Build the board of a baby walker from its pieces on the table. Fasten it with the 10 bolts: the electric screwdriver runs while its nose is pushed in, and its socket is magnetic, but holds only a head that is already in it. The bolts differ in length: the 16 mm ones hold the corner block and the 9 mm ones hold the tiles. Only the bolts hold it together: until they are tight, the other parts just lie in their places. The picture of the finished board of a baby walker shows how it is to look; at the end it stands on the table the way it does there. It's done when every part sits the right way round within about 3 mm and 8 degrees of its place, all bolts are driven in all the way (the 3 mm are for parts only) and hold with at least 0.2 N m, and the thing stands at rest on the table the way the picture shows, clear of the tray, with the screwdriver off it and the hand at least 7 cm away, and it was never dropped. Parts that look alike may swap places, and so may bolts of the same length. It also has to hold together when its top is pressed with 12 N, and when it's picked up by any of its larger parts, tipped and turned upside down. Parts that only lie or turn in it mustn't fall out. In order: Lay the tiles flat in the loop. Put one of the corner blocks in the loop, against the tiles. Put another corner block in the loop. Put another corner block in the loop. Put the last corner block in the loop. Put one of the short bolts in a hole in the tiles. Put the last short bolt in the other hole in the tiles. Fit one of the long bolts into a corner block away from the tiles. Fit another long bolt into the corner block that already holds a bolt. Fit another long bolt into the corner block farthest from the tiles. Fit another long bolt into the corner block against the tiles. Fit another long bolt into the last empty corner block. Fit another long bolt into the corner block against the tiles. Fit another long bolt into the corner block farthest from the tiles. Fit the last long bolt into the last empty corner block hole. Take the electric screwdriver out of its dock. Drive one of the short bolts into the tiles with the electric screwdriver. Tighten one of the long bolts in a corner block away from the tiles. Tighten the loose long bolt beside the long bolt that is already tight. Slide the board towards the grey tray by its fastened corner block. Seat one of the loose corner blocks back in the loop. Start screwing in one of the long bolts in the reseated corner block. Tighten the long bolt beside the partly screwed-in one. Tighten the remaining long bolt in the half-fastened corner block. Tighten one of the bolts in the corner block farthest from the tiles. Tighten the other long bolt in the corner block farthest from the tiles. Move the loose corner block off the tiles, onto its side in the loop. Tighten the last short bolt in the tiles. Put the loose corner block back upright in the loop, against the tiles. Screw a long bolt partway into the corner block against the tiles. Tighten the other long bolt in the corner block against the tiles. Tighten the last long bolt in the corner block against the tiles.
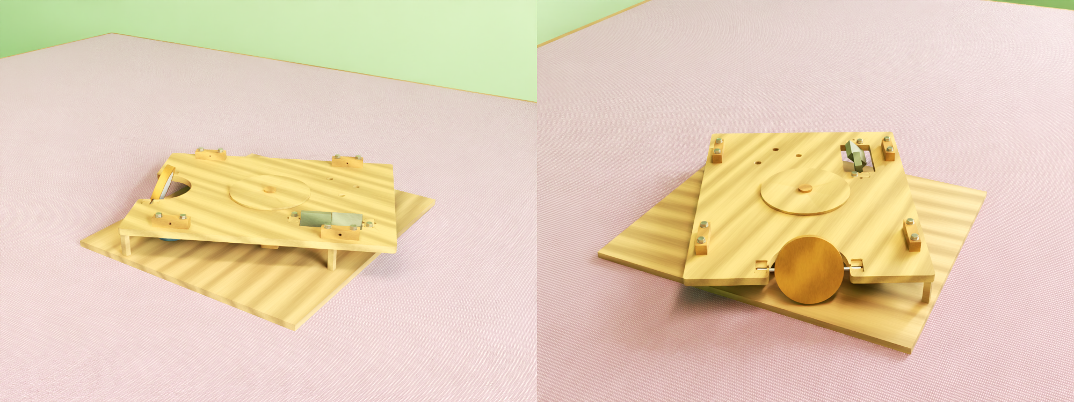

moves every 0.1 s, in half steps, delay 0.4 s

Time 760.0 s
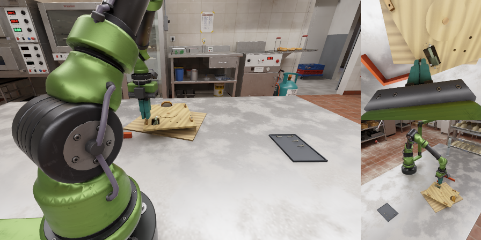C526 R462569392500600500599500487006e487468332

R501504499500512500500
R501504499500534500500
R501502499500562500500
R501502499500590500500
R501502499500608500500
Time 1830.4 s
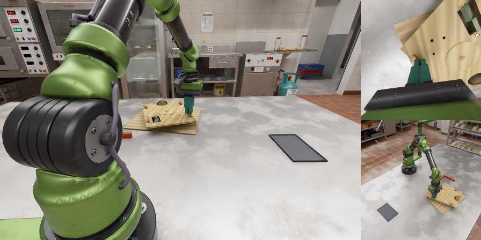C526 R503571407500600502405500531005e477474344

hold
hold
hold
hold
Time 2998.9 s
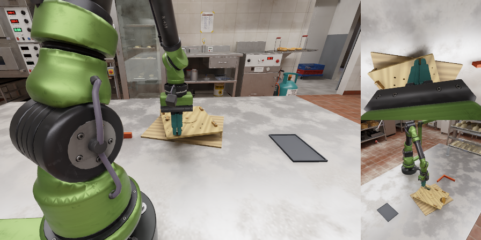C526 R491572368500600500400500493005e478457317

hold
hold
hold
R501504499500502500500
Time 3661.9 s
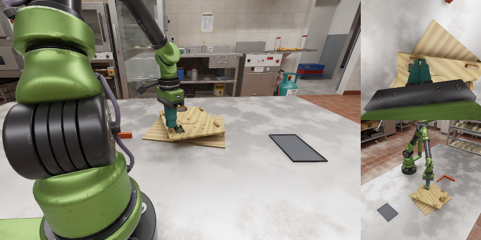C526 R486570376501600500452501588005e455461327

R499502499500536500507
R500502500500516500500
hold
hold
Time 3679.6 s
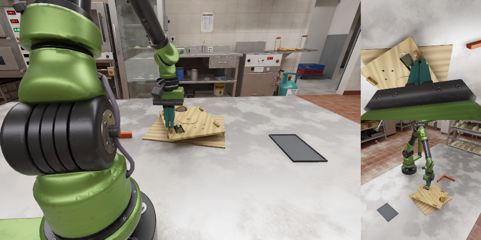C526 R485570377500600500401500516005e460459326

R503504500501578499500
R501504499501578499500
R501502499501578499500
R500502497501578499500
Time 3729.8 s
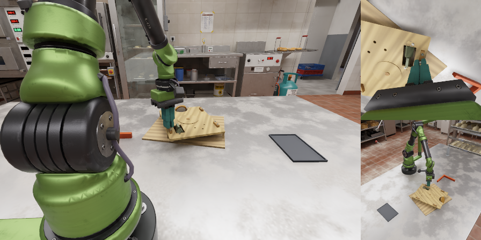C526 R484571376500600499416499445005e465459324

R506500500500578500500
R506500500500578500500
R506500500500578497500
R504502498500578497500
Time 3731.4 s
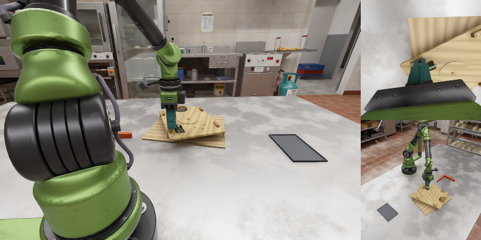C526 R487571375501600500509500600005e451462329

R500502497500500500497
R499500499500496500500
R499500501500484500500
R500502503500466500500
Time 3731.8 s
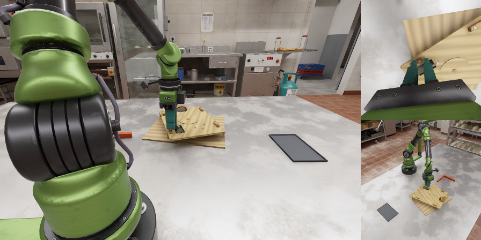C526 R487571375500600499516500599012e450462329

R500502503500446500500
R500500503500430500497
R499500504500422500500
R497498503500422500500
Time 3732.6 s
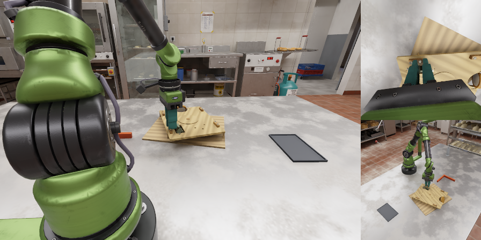C526 R486571376501600500458501591013e454461328

R496498502499422501503
R496500502500422500500
R497500500500422500500
R496498499500422500500
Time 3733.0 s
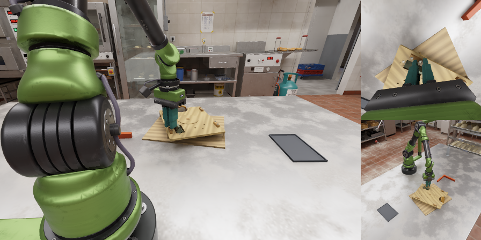C526 R486571376501600500415500553013e459460326

R496498499500422500497
R496500499500422500500
R497502500500422500500
R499502499500422500500
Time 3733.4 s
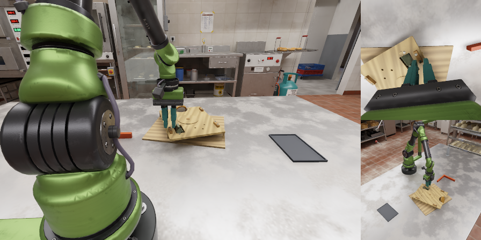C526 R485571376500600500400500505016e462459325

R497500497500422500500
R497498497500422500500
R497500497500420500500
R498502496500422500500
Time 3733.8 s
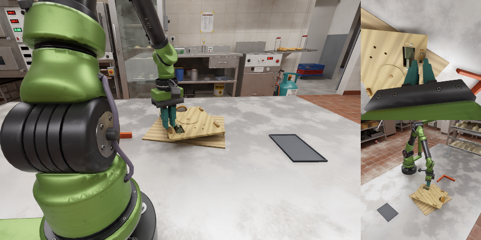C526 R484571376500600500417500444013e465459324

R498502496500422500500e506500497
R498500496500422500503
R500500497500422500500
R501500496500424500500
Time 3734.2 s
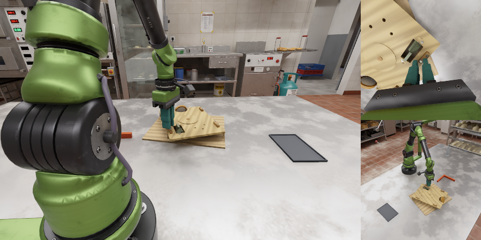C526 R484571376500600500462500407013e468458323

R501500496500438500500
R501500496500454500497
R500500497500476500500
R500500500500492500500
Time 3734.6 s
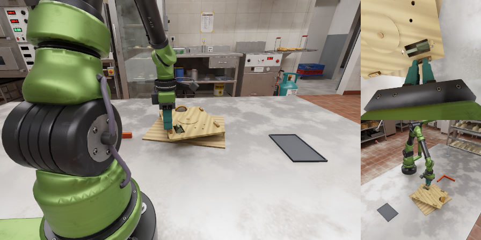C526 R483571375500600500518500402013e470458322

hold
hold
hold
hold
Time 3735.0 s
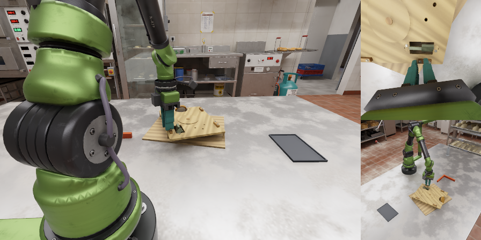C526 R484571374500600500545500411016e472458321

hold
hold
R500500500500500500503
hold
hold
R500500500500500500497
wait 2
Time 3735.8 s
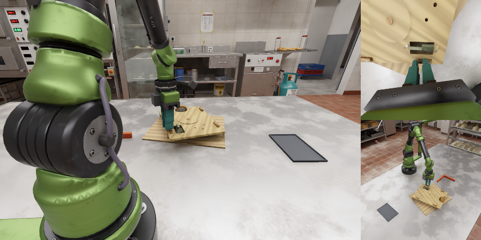C526 R484571374500600500545500411014e472458321

hold
hold
hold
hold
hold
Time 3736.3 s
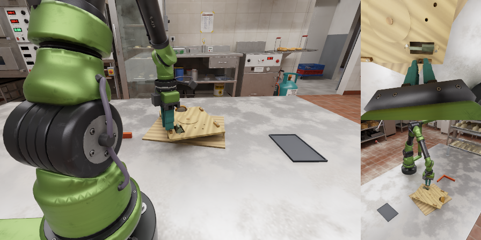C526 R484571374500600500545500411011e472458321

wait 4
R499500499
R499500499500508500500
R499498501500518500500
R500498503500532500500
R500500503500546500500
R500502503500554500500
R499500501500554500500
R499500501500554500500
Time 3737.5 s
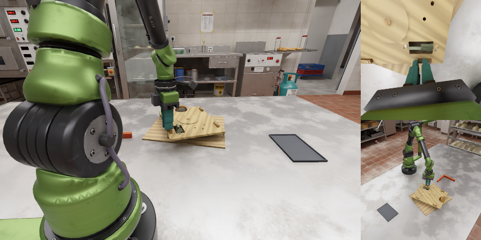C526 R483571374500600500540500408011e471458321

R499500504500556500500
R500500506500556500500
R502500504500556500500
R503500503500556500500
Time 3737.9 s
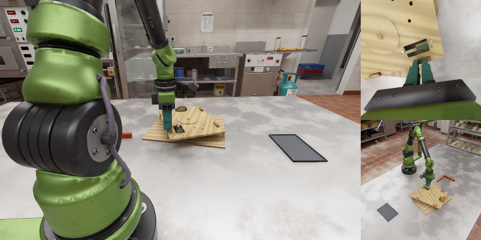C526 R483571375500600500504500400011e470458322

R501500501500554500500
R503500500500548500500
R501500501500536500500
R503500500500522500500
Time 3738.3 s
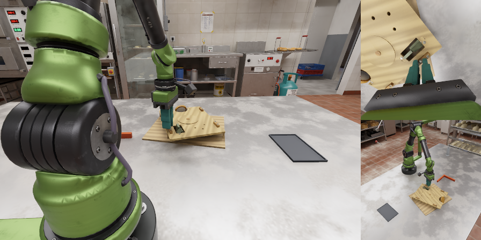C526 R483571376500600500464500407011e468458323

R503500497
R504500496500502500500
R504500496
R503500497
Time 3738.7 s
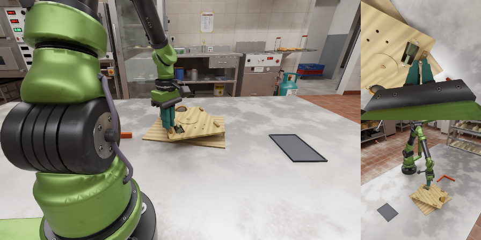C526 R484571376500600500434500425011e467458323

R504500498
hold
hold
hold
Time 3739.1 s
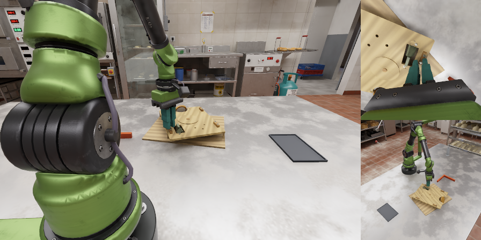C526 R485571375500600500431500428011e467458323

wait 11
R499500499
hold
R499500499
hold
hold
hold
hold
hold
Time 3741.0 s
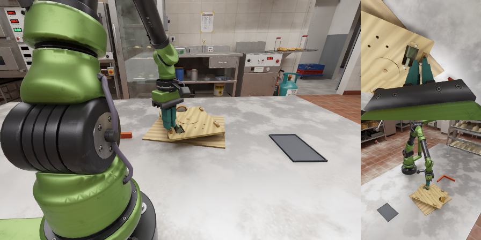C526 R485571375500600500431500428011e467458323

hold
hold
hold
hold
hold
hold
hold
hold
R500502500
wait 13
R500500500500500500489
hold
hold
hold
hold
hold
hold
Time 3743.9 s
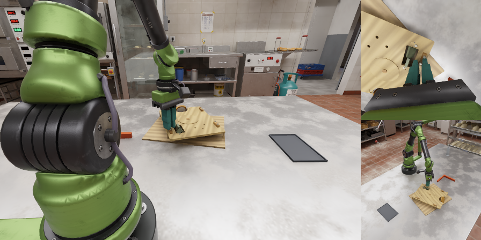C526 R485571375500600500431500428011e467458323

hold
hold
hold
hold
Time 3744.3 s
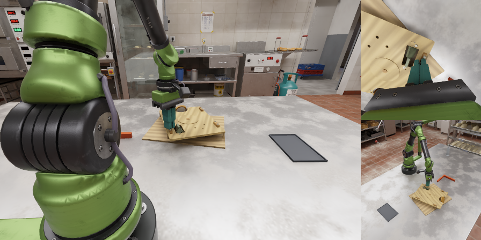C526 R485571375500600500431500428005e467458323

R500502500
R499504499
R499506499
R499510499
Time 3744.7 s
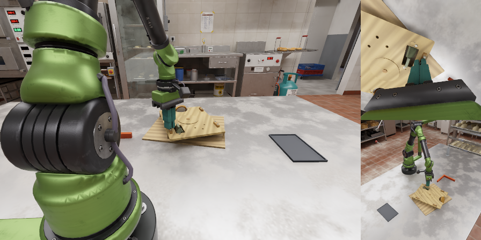C526 R485571375500600500431500428005e467458323

R498512496
R498514496
R498516496
R497520494
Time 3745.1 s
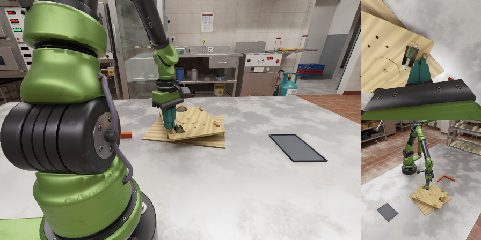C526 R485571375500600500431500428005e467458323

hold
R498522493
hold
hold
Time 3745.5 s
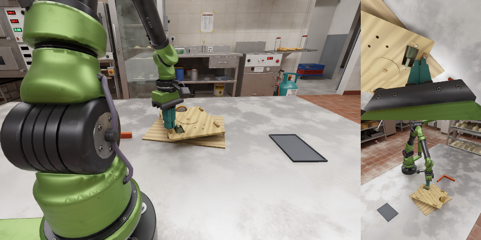C526 R485571375501600501431501428005e467458323

hold
hold
hold
R498524493
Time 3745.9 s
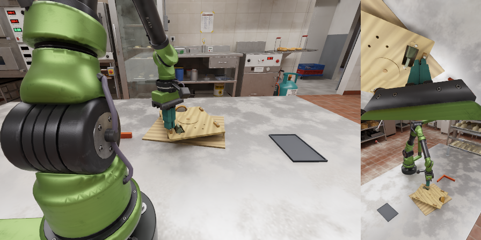C526 R485571375501600501431501428005e467458323

R500524494
hold
R500526494
R500526494497500500500
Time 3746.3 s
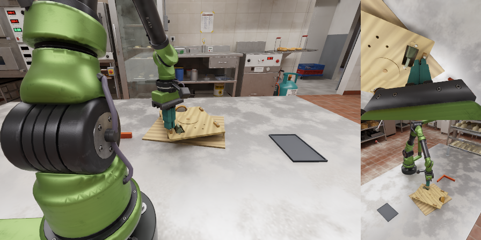C526 R485571375501600501431501428005e467458323

hold
hold
hold
hold
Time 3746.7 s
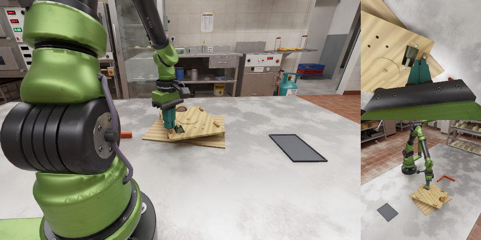C526 R485571375500600501431501428005e467458323

hold
R498526493497506500500
R498526493497518500500
R498526493497526500500
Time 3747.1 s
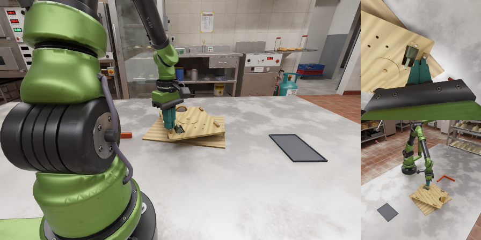C526 R485571375500600501431501428005e467458323

R498526493497528500500
R498526493497530500500
R498526493499530501500
R498526493499530501500
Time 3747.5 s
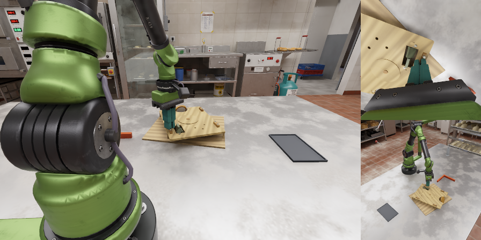C526 R485571375500600501427501432005e467458323

R498526493497530500500
R498526493497530500500
R498526493497530500500e488510522
R498526493497530500500
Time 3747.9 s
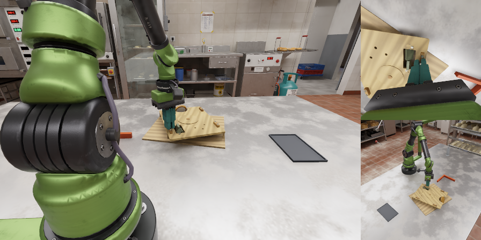C526 R485571375500600501415501448005e466458323

R500526492497530500500
R500526492497530500500
R500526492497530500500
R500526492497530500500
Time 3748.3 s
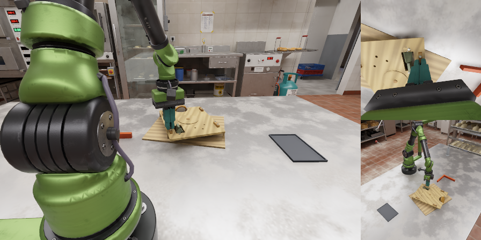C526 R485571375500600501406501467005e464458324

R500526492497530500500
R500526492497530500500
R501524493497530500500
R500524492497532500500
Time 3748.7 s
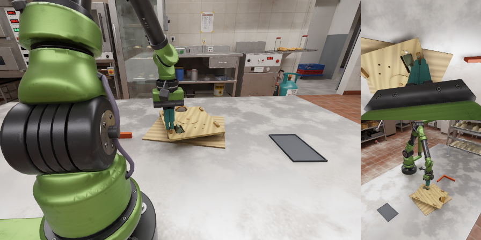C526 R485571375501600501401501487005e462458324

R500524492497532500500
R500526492497532500500
R500526492497530500500
R500526492497524500500
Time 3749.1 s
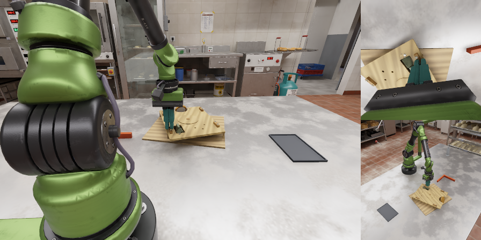C526 R485571375500600501400500507005e461459324

R501526493497514500500
hold
hold
hold
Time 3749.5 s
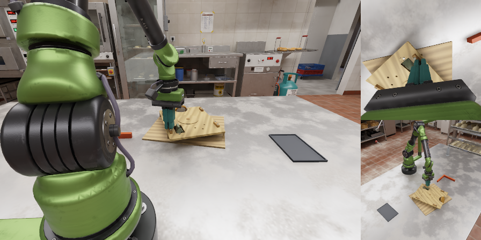C526 R485571375500600501404500528005e460459325

hold
R500522494
R500518494
R500514497
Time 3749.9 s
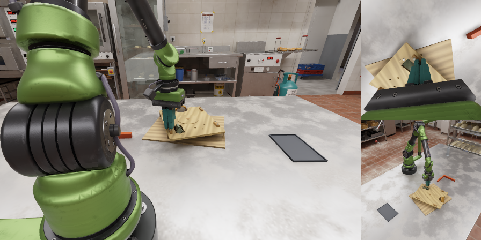C526 R485571375500600501406500533005e460459325

R500510497
R500506497
R500502497
hold
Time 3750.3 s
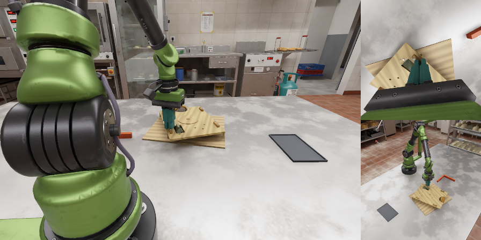C526 R485571375500600501406500533005e460459325

hold
hold
hold
hold
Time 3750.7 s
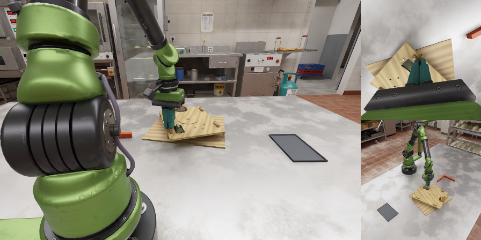C526 R485571375500600501406500533005e460459325

hold
hold
R500502497497500500514
R500502497497500500506
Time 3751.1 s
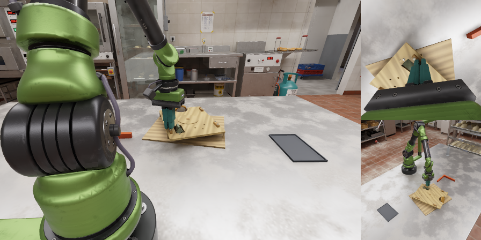C526 R485571375501600501406500534005e460459325

hold
hold
hold
hold
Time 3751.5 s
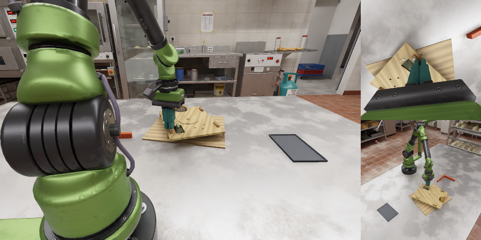C526 R485571375501600500406500533005e460459325

hold
hold
hold
hold
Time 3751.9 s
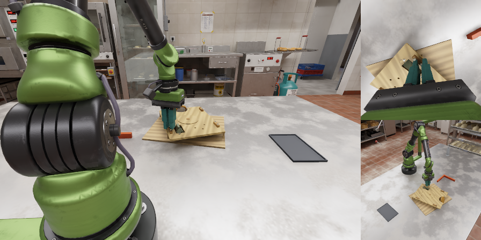C526 R485571374500600500406501534011e460459325

hold
hold
hold
R500498503500494500500
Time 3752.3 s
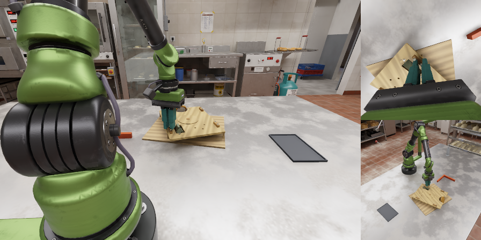C526 R485571374500600499406501534011e460459325

R502498504500484500500
R502498504501476501500
R501498501501470501500
R500500500500466500500
